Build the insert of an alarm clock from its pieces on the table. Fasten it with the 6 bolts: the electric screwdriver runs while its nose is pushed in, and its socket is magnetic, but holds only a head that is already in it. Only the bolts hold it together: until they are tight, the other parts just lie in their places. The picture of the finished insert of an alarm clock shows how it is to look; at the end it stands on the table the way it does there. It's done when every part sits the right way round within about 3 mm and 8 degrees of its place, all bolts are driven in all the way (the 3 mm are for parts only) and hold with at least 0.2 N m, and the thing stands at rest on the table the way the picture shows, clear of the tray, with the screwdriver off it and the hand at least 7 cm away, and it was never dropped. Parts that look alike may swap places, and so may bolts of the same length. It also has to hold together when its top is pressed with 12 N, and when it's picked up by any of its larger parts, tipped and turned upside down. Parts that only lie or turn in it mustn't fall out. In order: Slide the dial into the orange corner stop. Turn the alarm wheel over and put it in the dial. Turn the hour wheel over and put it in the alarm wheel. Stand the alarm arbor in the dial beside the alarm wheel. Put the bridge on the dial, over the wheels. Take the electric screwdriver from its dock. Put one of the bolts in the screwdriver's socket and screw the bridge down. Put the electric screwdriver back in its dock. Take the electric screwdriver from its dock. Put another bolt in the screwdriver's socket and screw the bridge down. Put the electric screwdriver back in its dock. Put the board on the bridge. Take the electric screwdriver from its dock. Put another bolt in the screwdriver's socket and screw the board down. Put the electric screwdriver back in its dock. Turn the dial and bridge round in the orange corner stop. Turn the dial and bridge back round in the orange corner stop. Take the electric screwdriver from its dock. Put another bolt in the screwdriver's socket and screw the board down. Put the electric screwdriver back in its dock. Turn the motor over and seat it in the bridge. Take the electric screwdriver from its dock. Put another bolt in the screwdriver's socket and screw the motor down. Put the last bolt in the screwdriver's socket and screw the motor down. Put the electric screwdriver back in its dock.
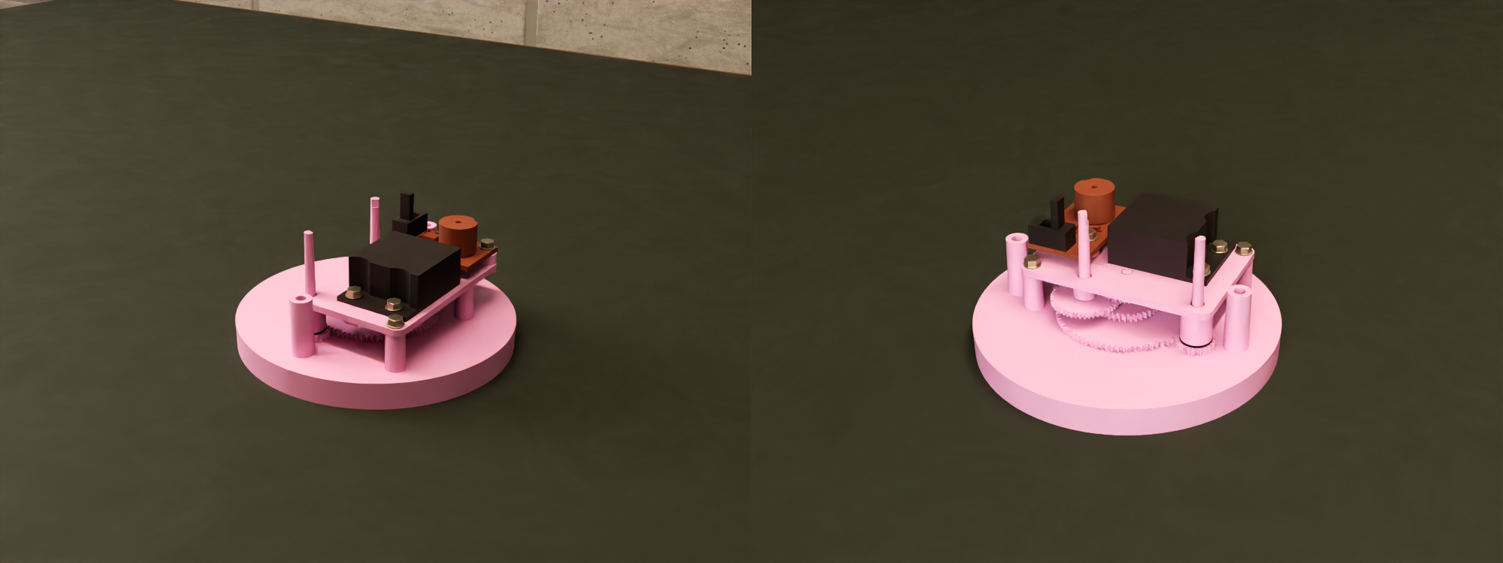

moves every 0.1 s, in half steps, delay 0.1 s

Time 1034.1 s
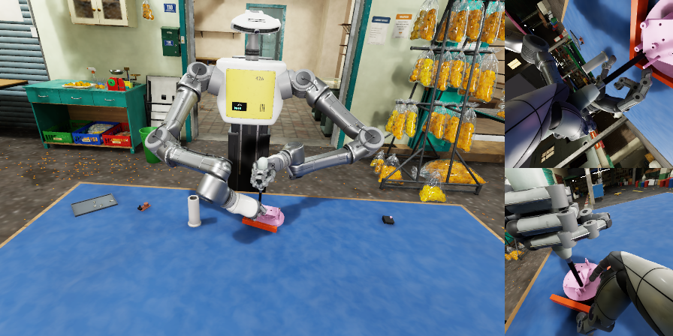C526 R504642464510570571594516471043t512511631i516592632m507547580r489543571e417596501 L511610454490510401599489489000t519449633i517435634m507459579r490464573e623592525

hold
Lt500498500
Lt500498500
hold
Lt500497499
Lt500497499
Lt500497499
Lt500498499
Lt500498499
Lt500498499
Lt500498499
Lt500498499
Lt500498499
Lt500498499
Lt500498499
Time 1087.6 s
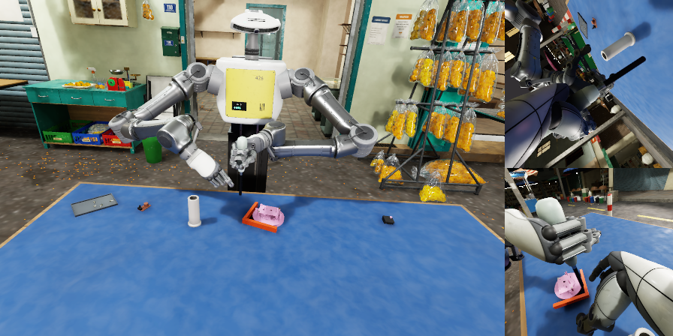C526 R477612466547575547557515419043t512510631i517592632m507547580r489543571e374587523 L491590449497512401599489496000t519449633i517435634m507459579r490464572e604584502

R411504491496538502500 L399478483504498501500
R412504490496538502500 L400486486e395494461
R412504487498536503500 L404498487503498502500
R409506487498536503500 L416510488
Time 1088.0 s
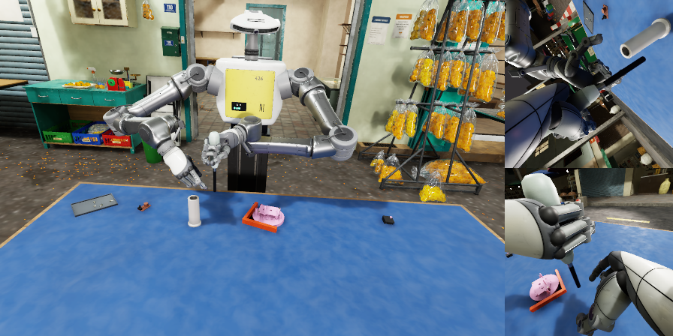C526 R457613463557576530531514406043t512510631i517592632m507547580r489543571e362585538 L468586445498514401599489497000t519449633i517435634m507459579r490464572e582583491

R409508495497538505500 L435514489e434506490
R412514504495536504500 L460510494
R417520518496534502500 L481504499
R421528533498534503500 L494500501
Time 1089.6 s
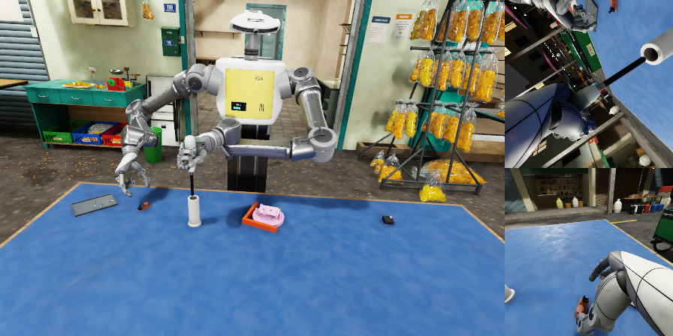C526 R395636482554580474450506414043t512510631i517592632m507547580r489543571e357593602 L452590442499515401599490498000t519449633i517435634m507459579r490464572e566584489

hold
hold
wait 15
L505500503
L505504503
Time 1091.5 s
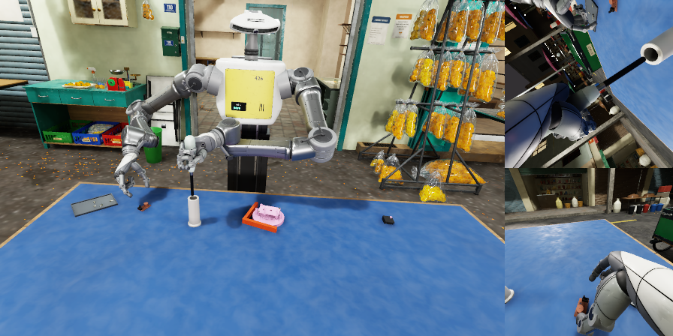C526 R395636482554580474449506414043t512510631i517592632m507547580r489543571e358593603 L452590442499515401599490498000t519449633i517435634m507459579r490464572e566584489

L505510503
L504514505
L504516505
L502516504
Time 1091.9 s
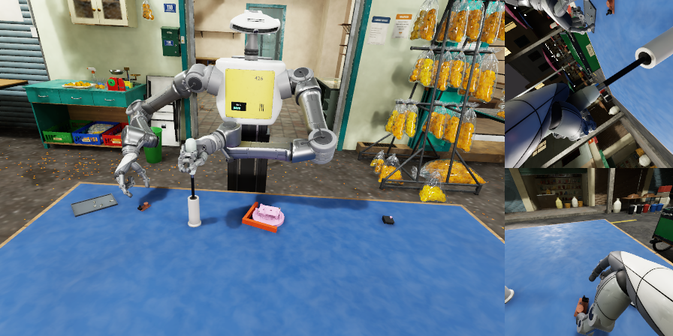C526 R395636482554580474449506414043t512510631i517592632m507547580r489543571e358593603 L453593442499515401599490498000t519449633i517435634m507459579r490464571e566586490

L502512504
L502506504
hold
hold
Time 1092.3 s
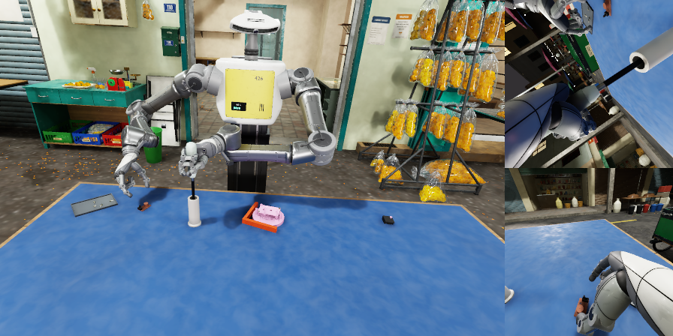C526 R395636482554580474449506414043t512510631i517592632m507547580r489543571e358593603 L453595443499515401599490498000t519449633i517435634m507459579r490464571e566588491

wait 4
L503498502
L503502502
L502510501
L502522501
L502538501
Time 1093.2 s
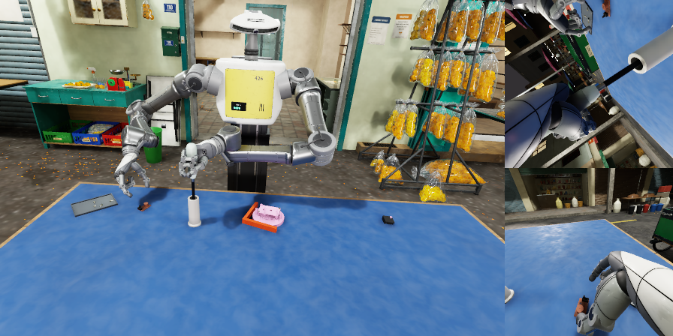C526 R395636482554580474449506414043t512510631i517592632m507547580r489543571e358593603 L453597442499515401599490498000t519449633i517435634m507459579r490464571e567589492

L502550501
L503556502e502528518
L506552502
L505544503
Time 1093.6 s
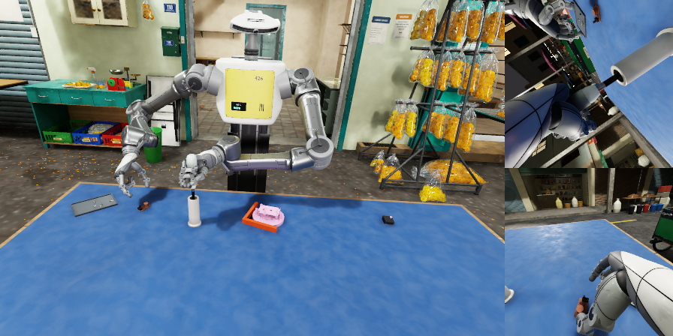C526 R395636482554580474449506414043t512510631i517592632m507547580r489543571e358593603 L453607442499515401599490498000t519449633i517435634m507459579r490464571e566595495

L505534503
L503520502
L502510501
L500504503
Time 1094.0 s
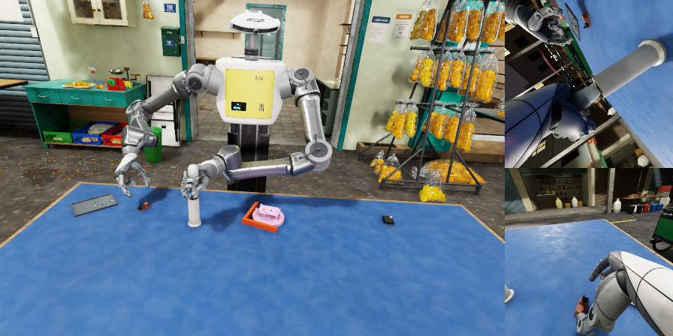C526 R395636482554580474449506414043t512510631i517592632m507547580r489543571e358593603 L454615442499515401599490498000t519449633i517435634m507459579r490464571e567600498

L500500503
hold
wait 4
L502498501
L502502501
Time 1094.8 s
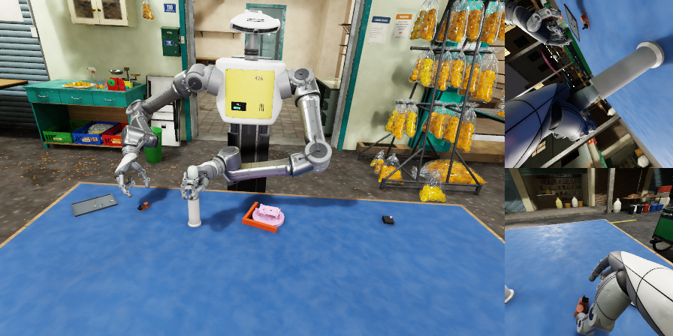C526 R395636482554580474449506414043t512510631i517592632m507547580r489543571e358593603 L453616442499515401599490498000t519449633i517435634m507459579r490464571e566600499

L502504501
L502504501
L502504501
L502504501
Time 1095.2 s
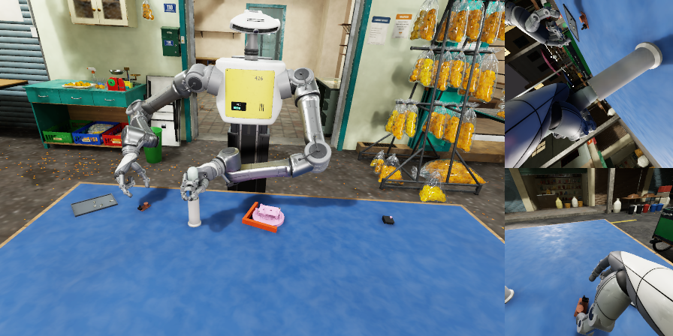C526 R395636482554580474449506414043t512510631i517592632m507547580r489543571e358593603 L453617442499515401599490498000t519449633i517435634m507459579r490464571e566601499

L503504502
L504504501
hold
hold
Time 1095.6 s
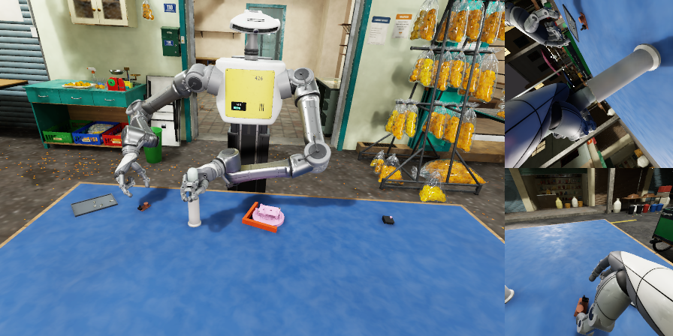C526 R395636482554580474449506414043t512510631i517592632m507547580r489543571e358593603 L453618442499515401599490498000t519449633i517435634m507459579r490464571e566601500

L502498501
hold
hold
hold
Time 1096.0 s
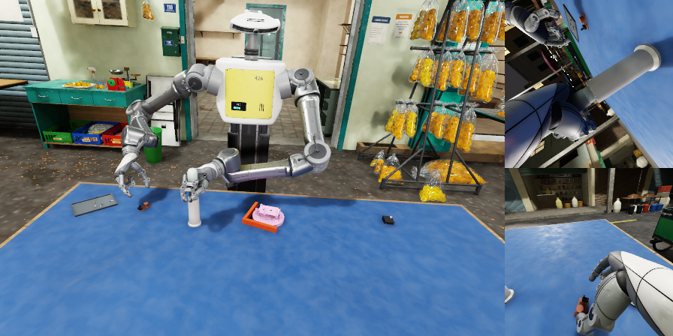C526 R395636482554580474449506414043t512510631i517592632m507547580r489543571e358593603 L453618442499516401599490498000t519449633i517435634m507459579r490464571e566601500

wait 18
Lt500498500i500501500m500500497r500498496
Lt498507502i500492503m500499503r500498498
Lt495524505i500482504m499493525r499498515
Lt492544504i503467503m497461551r497478547
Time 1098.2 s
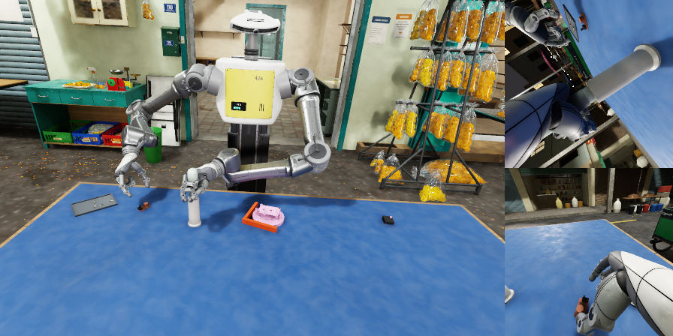C526 R395636482554580474449506414043t512510631i517592632m507547580r489543571e358593603 L453618442499516401599490498000t518452634i517430636m507459581r490464573e566601500

Lt493544500i504467499m497439549r497448558
Lt495532497i506476497m500439528r498433542
Lt497523495i505485497m503464506r501450514
Lt498513497i503494499m502484500r502478500
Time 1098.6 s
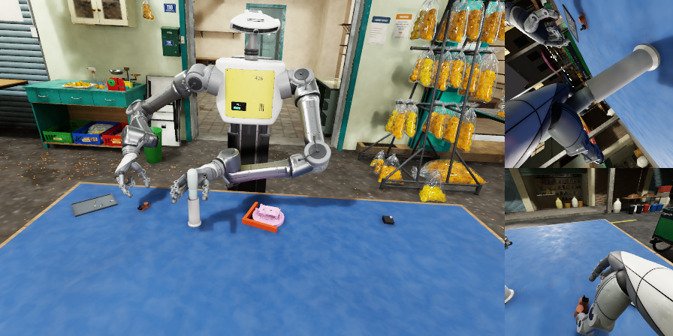C526 R395636482554580474449506414043t512510631i517592632m507547580r489543571e358593603 L453618442499516401599490498088t510500635i522394636m505397635r487407634e566601500

Li502497499m501494500r501486498
Li501499500
L504498505
L504496512
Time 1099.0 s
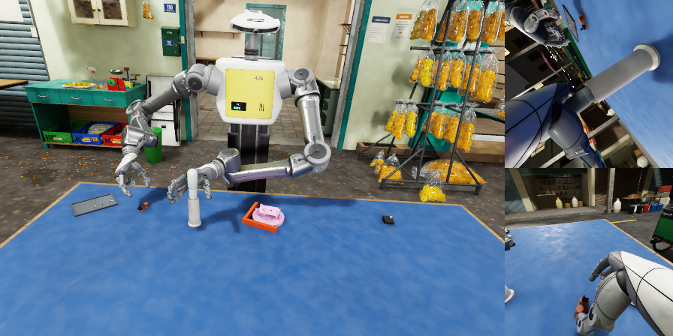C526 R395636482554580474449506414043t512510631i517592632m507547580r489543571e358593603 L453618442499515401599490498104t509510633i525388635m506387635r488388632e566601500

L503494524
L504490539
L503490551
L501492554
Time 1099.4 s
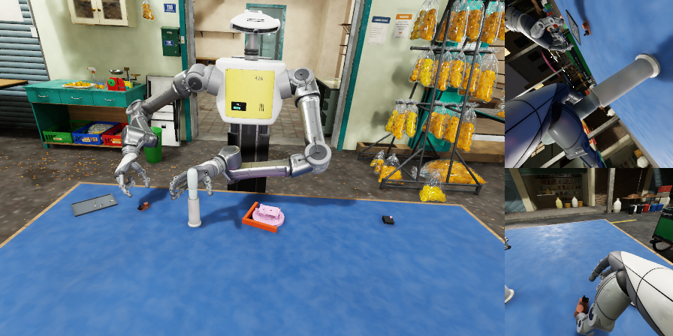C526 R395636482554580474449506414043t512510631i517592632m507547580r489543571e358593603 L454617448499516401599490497104t509510633i525388635m506387635r488387631e567603501

L500492556
L500492556e496512509
L501490557
L500490556
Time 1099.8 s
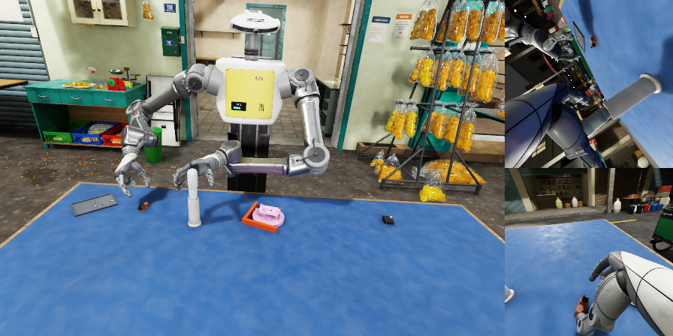C526 R395636482554580474449506414043t512510631i517592632m507547580r489543571e358593603 L453616460499515401599490497104t509510633i525388635m506387635r488387631e567606503

L502492550
L504494539
L503494527
L502496514499500502500
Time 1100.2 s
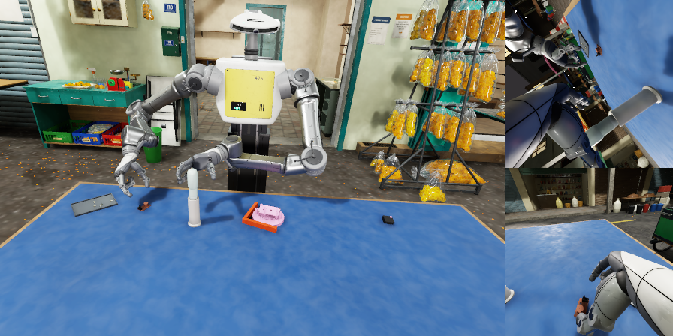C526 R395636482554580474449506414043t512510631i517592632m507547580r489543571e358593603 L454615470499516401599490497104t509510633i525388635m506387635r488387631e566609506

hold
hold
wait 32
Li499500500m500505500r500501500
Li496500500m499531495r499520501
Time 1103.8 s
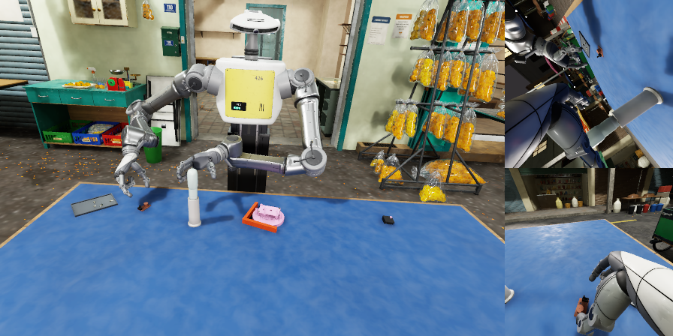C526 R395636482554580474449506414043t512510631i517592632m507547580r489543571e358593603 L454615470499515401599490497104t509510633i525388635m506387635r488387631e566610507

Li493500500m499557473r499551488
Li493500499m500555454r500566456
Lm501532453r501547446
Lm501510471r502518458
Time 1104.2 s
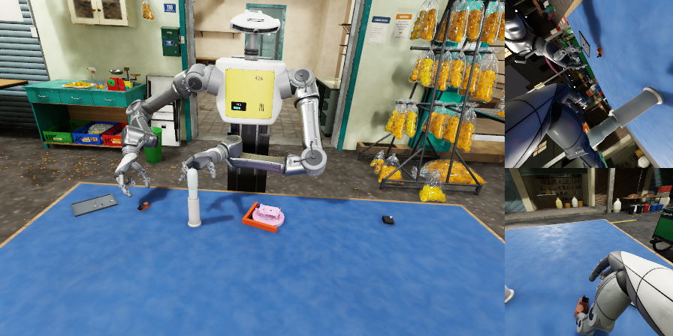C526 R395636482554580474449506414043t512510631i517592632m507547580r489543571e358593603 L454614470499515401599490497078t509510633i519388635m505443610r488439617e566610507

hold
Lr501501493
Lr500499495
hold
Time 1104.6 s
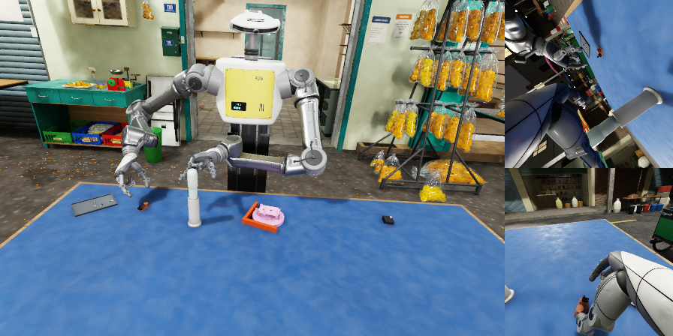C526 R395636482554580474449506414043t512510631i517592632m507547580r489543571e358593603 L454615470499515401599490497074t509510633i517388634m506453581r490458575e566610507

hold
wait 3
L503498502t500496501i499507502
L508498503502496504500t501493501i499511502e500500500
L512500504504492508500i500509501
